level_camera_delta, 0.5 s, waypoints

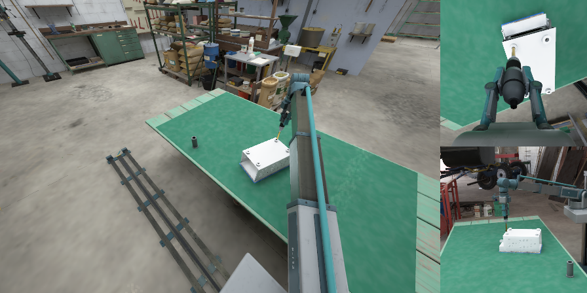R 375 514 706, 0 100 0, 26 0 -97, 29. Base. Head 44 46. Camera 811, 0 72 70, 100 0 0

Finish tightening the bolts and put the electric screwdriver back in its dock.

R499504499500513500471
